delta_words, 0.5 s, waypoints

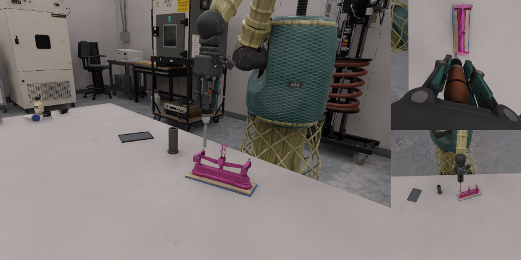R 43 177 814, -1 100 0, -73 -1 -69, 28. Camera 429, 1 32 95, 100 -3 0

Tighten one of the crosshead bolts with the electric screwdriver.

R left 3 down 6 away 1 tipaway 0 close 28
